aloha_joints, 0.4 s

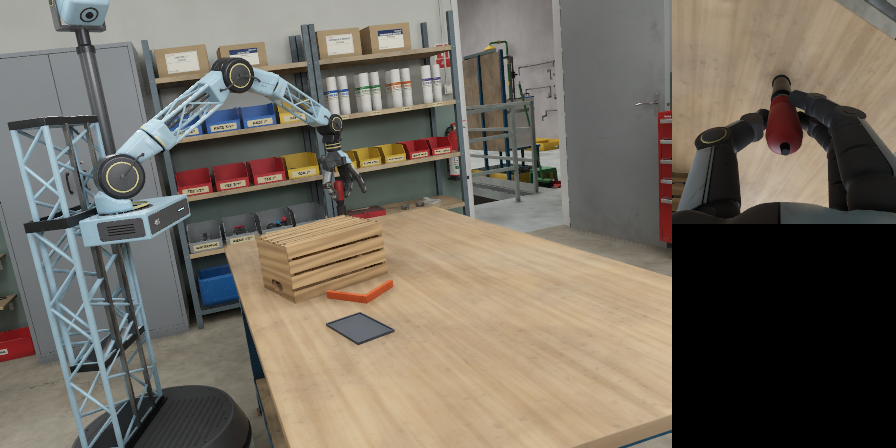R joints -35 53 12 71 -11 55 9, 685 561 924, 3 2 -100, 77 64 4, 26, tips 0 -28 175, 30 14 177, 0 22 178, -30 95 176. Torso joints 505. Base. Camera 860 -1593 1250, -10 97 -20, 99 7 -13
[-0.617, 0.918, 0.204, 1.242, -0.198, 0.963, 0.161, 0.17, 0.000, -0.028, 0.175, 0.030, 0.014, 0.177, 0.000, 0.022, 0.178, -0.030, 0.095, 0.176, 0.505, 0.000, 0.000, 0.000]

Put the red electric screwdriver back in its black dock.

[-0.617, 0.924, 0.204, 1.243, -0.198, 0.957, 0.161, 0.07, 0.000, -0.005, 0.166, 0.030, -0.004, 0.169, 0.000, 0.005, 0.171, -0.030, 0.096, 0.176, 0.505, 0.000, 0.000, 0.000]
